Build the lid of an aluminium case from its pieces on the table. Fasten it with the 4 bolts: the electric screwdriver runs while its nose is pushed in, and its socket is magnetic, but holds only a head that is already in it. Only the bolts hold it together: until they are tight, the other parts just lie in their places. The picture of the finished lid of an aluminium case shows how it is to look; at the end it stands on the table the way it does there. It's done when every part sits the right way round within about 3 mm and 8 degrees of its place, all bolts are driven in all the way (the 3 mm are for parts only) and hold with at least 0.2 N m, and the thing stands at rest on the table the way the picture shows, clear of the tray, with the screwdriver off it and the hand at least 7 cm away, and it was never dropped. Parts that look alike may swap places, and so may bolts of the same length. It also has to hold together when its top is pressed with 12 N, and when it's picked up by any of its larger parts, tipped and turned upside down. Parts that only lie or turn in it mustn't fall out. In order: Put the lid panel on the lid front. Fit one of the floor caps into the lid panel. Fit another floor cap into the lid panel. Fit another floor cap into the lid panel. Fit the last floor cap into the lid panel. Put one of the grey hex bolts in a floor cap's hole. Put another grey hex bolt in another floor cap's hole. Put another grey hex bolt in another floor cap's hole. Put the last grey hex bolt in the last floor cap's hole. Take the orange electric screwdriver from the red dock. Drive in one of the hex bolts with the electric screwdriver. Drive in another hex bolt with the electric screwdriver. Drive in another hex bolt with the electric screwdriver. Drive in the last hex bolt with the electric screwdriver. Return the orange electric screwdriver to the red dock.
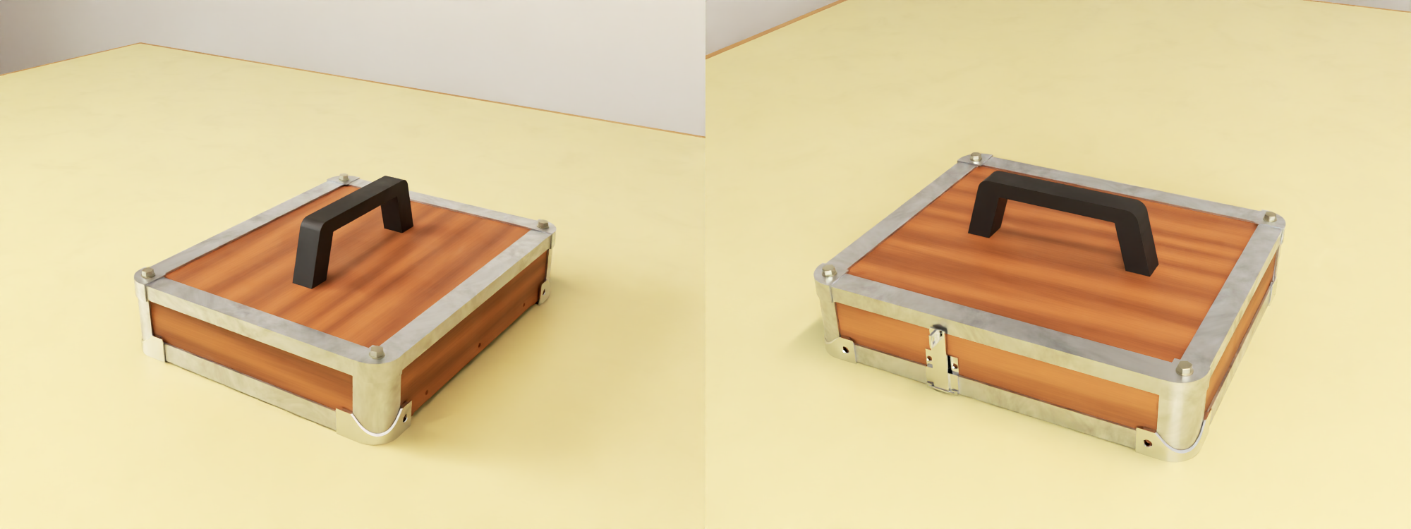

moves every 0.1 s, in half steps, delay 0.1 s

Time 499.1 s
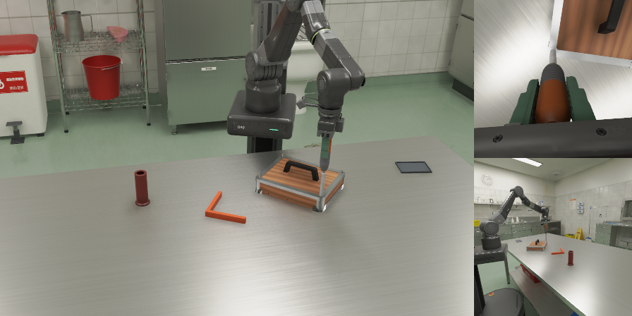C528 R566698634500600500530500595030e551595714

R499506501
hold
hold
hold
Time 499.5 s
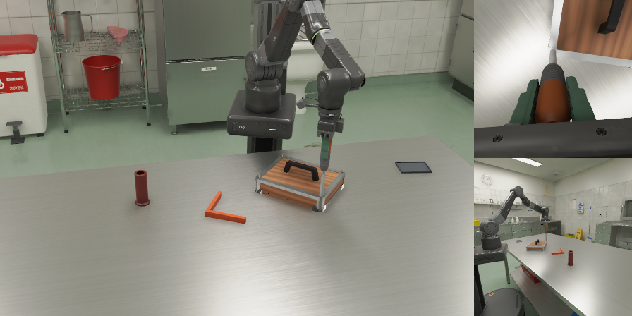C528 R566698634500600500530500595030e551595714

hold
R497506500
hold
hold
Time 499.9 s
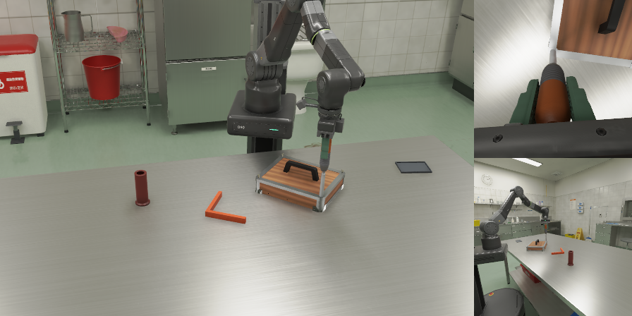C528 R565698634501600500530500595030e551595714

R499504501
hold
hold
hold
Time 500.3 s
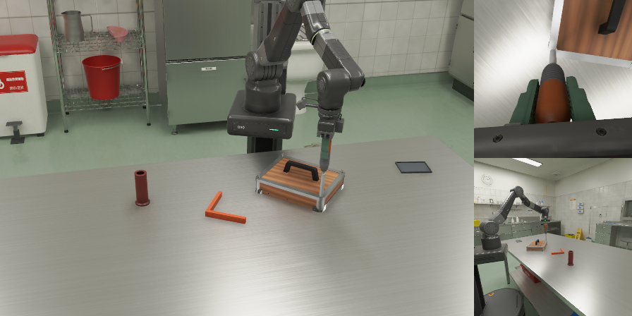C528 R565698634501600500530500596030e551595714

hold
hold
R500502500499496501500
R500496500499492501500
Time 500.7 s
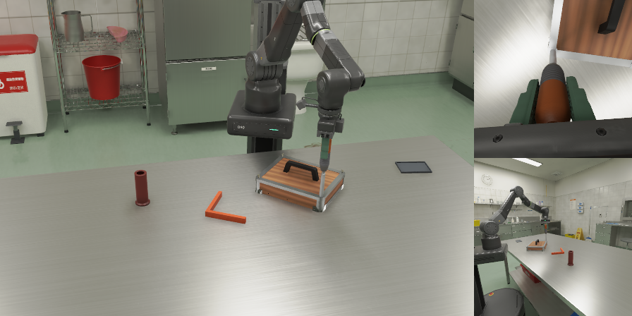C528 R566698634500600500529500596030e551595714

R499492501497488500500
R499490501497486500500
R499488501497494500500
R499488501497508500500
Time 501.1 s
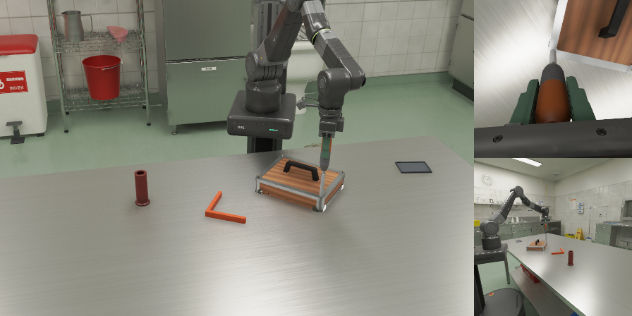C528 R566697634500600500522500598030e551594714

R499488501499510499500
R499492501499500499500
R499494501500494500500
hold
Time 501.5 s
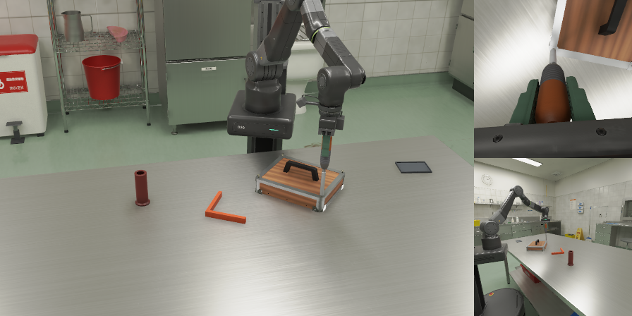C528 R566696634500600499524501597030e551594715

hold
hold
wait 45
R500494503
R500488503
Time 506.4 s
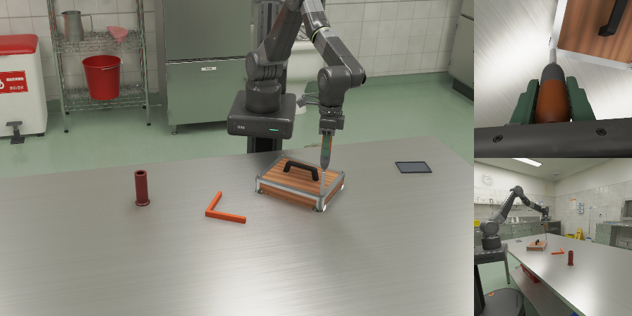C528 R566696634500600500524500597030e551594715

R502480509
R506474516
R516472534
R527476554
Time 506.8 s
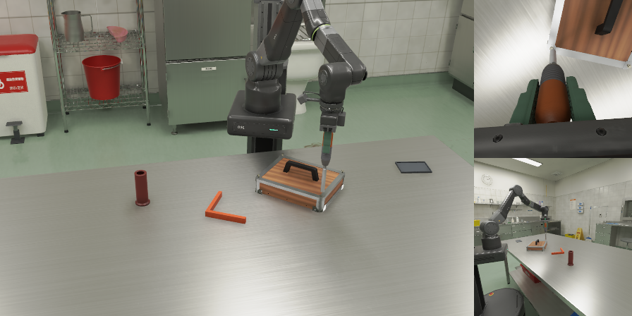C528 R567692636500600500524500597030e551591719

R535482573
R542486586
R546490590
R546492593
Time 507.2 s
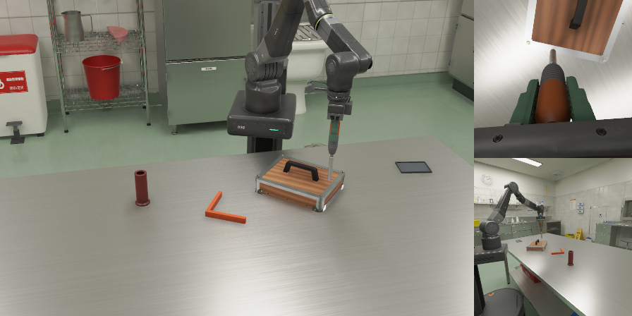C528 R576689652500600499524501597030e552584731

R543496587
R541500579
R533506561
R526510547500498497500
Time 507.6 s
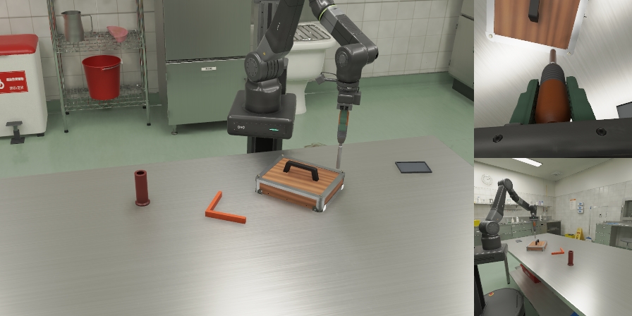C528 R584689667500600499524501597030e554580739

R514510528
R504506513501500499500
R501504504
hold
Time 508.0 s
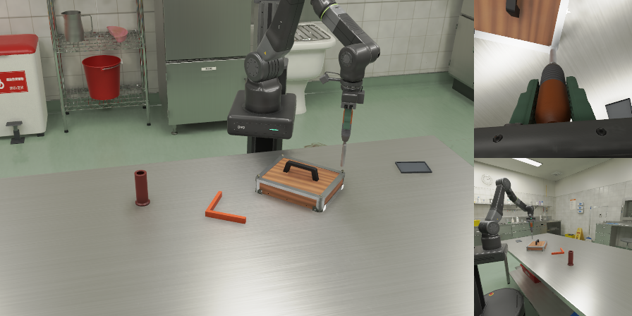C528 R588692674501600500523500597030e555579742

R500498503
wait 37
R499498501
R499500499
R499504496
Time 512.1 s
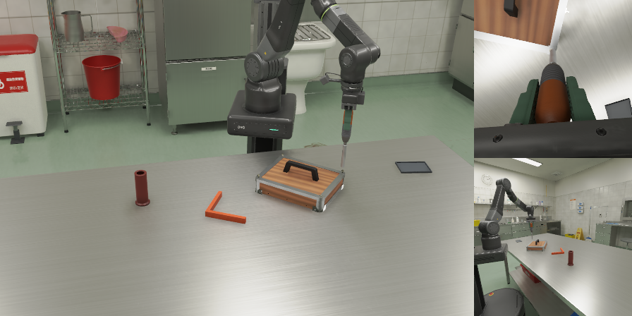C528 R588693674501600500523500597030e555580741

R499504496
R497502500
R497502503
R497502503
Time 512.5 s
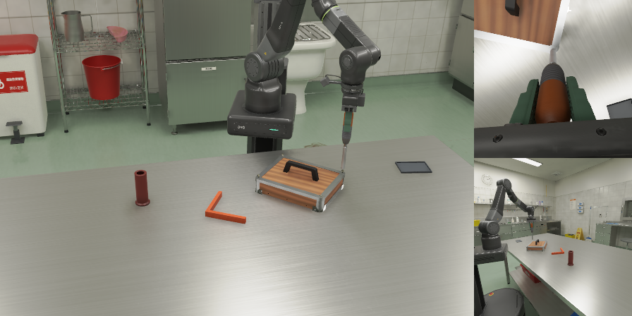C528 R588694673501600500523500597030e556580740

R499502501
R499502501
R499502501
R499502501
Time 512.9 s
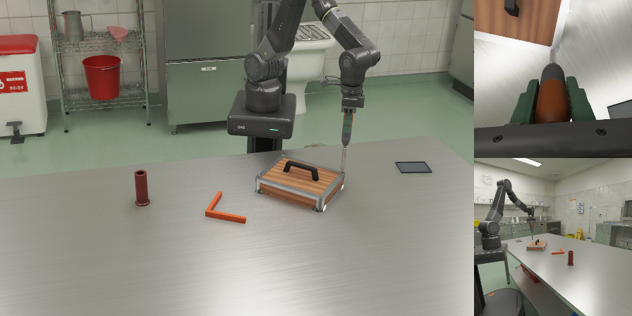C528 R588695673501600500523500597030e556580740

R500502503
R500502503
R499504501
hold
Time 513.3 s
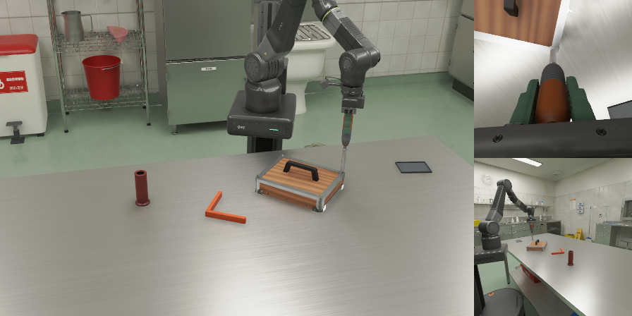C528 R589695673501600500523500597030e557581739

R499504501
R499506501
hold
hold
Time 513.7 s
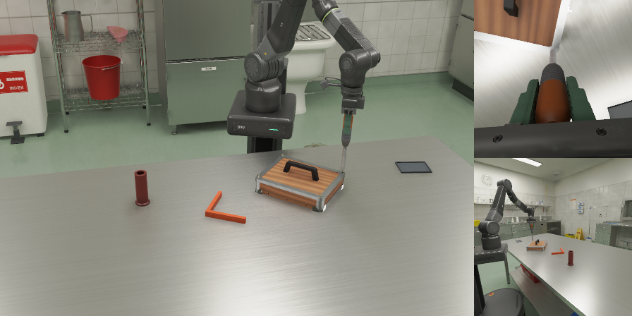C528 R588696673501600500523500597030e557581739

R499504501
R497506503
hold
R499504501
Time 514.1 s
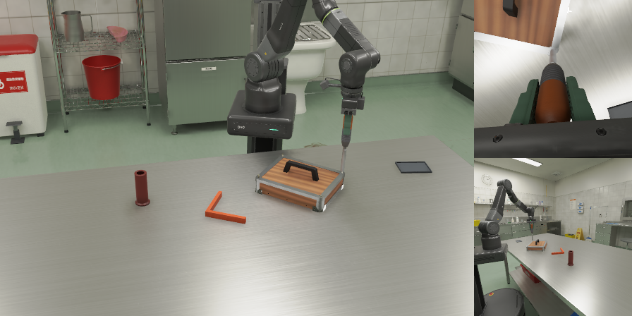C528 R588696673501600500523500597030e557581739

hold
R499504501
R499506501
hold
hold
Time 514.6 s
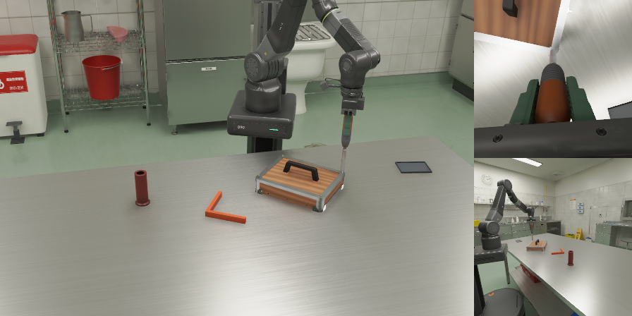C528 R588697673501600500523500597030e557581739

R499506501
hold
R499506501
R499506501
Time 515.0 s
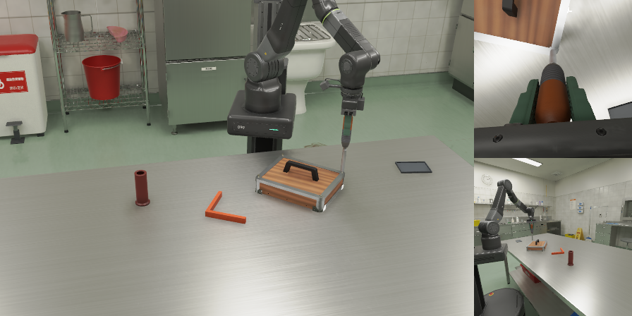C528 R588697673501600500523500597030e557581739

hold
hold
hold
hold
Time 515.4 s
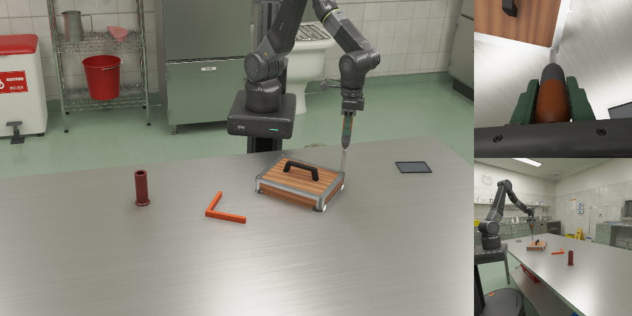C528 R588697673501600500523500597030e557581739

hold
hold
hold
R499506501
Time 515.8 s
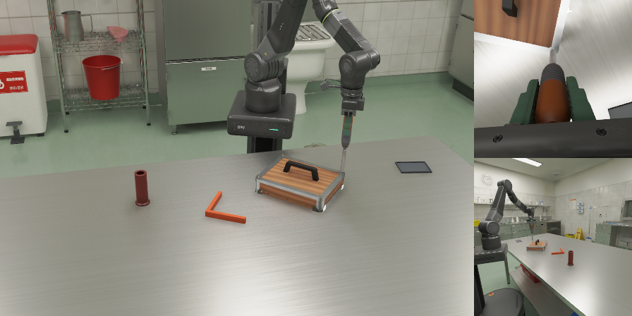C528 R588697673501600500523500597030e557581739

hold
hold
hold
hold
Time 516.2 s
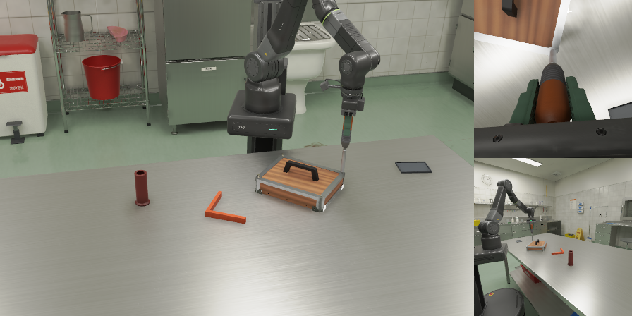C528 R589697673501600500523500597030e557581739

R499506501
hold
hold
R499506501
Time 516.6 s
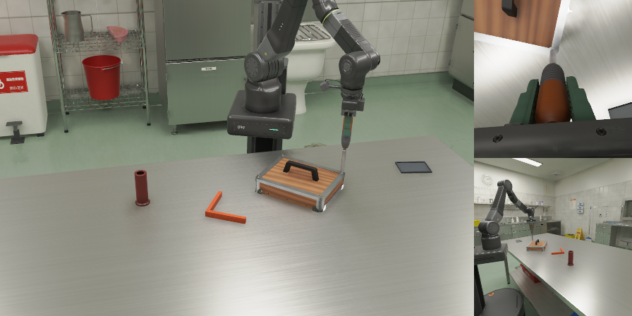C528 R589698673501600500523500597030e557581739

hold
hold
hold
hold
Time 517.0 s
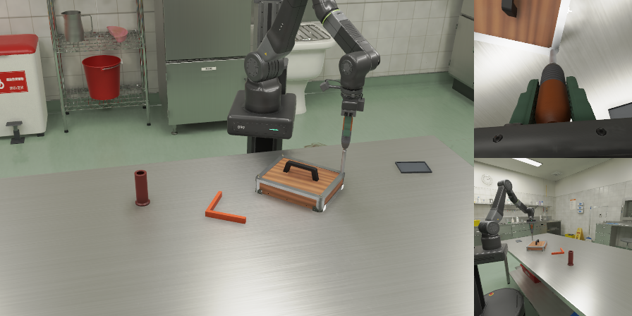C528 R589698673501600500523500597030e557582739

R499506501
hold
hold
hold
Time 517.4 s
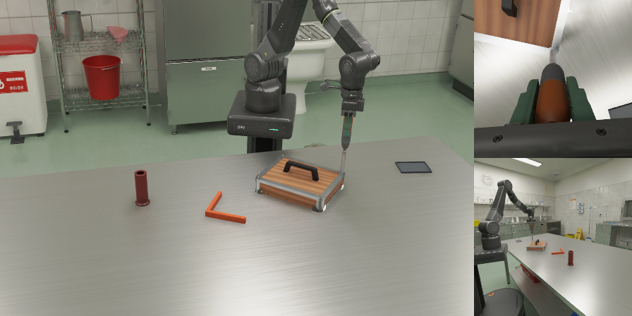C528 R589698673501600500523500597030e557582738

R499506501
hold
hold
R499506501
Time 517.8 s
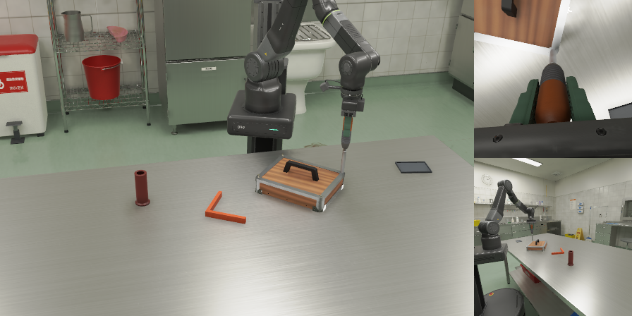C528 R589698673501600500523500597030e557582738

hold
hold
hold
hold
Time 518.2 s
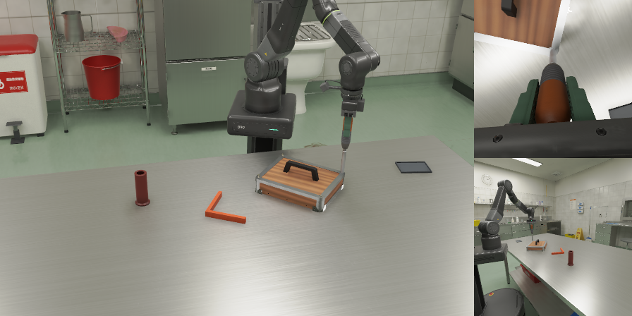C528 R589698673501600500523500597030e558582738

hold
hold
hold
hold
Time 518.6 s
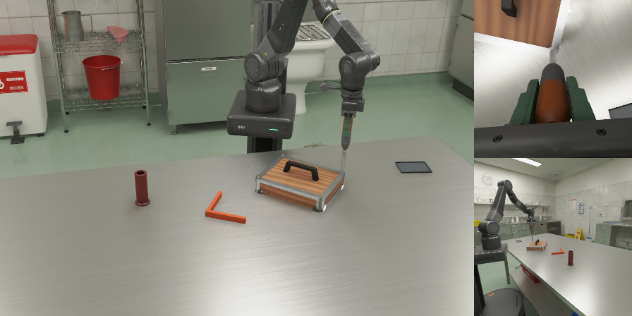C528 R589698673501600500523500597030e558582738

hold
R499506501
hold
hold
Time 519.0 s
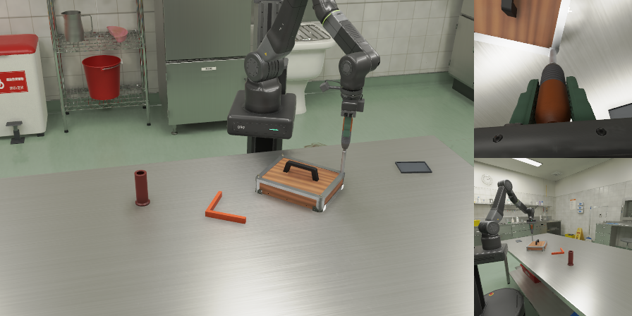C528 R588698673501600500523500597030e558582738

R499506501
R499508501
hold
hold
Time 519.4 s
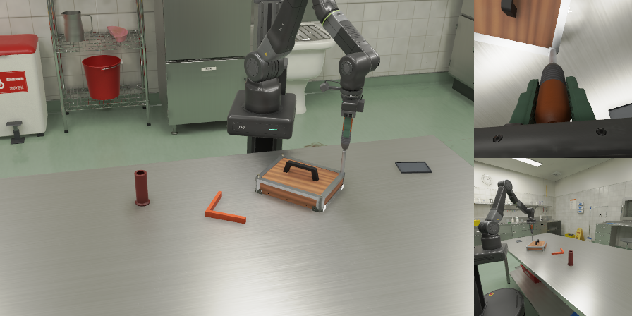C528 R588699673501600500523500597030e558582738

hold
hold
R499508501
hold
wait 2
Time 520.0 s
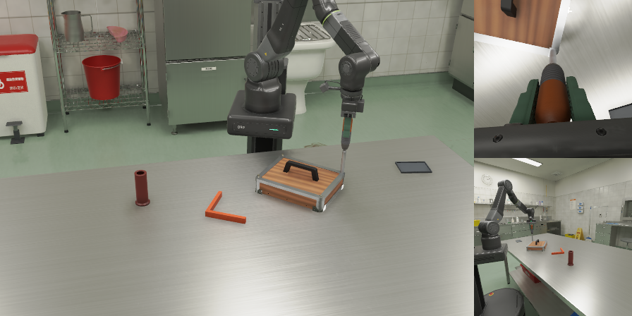C528 R588699673501600500523500597030e558582738

hold
R499506501
R499500501499496499500
R499494501499490499500
R500492500500486500500
R500494500500488500500
R499492501499500499500
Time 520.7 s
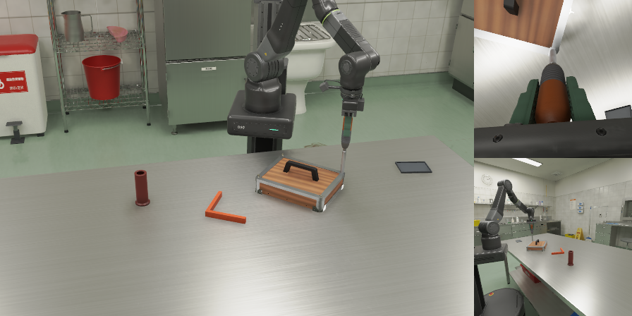C528 R589698673500600501516499599030e557582738

R499490501499512499500
R499490501499508499500
R499492501499496499500
R499494501500492500500
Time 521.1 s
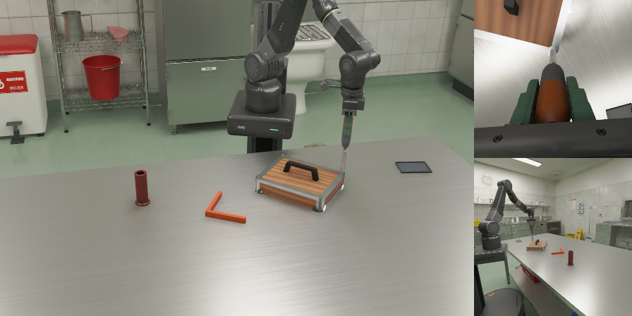C528 R589697673501600500520500598030e557581739

R499496501
hold
hold
hold
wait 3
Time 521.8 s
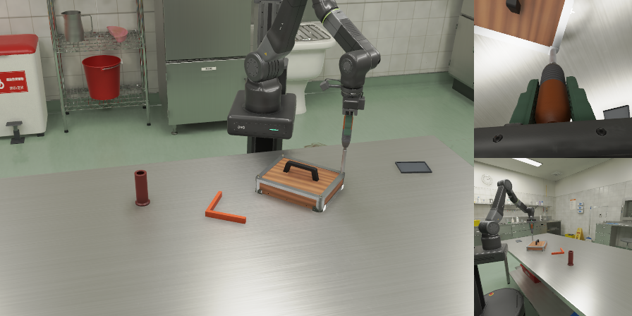C528 R589697673501600500516500599030e557581739

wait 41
R497494503
R497488503
R494482505
R487478509
R472478520
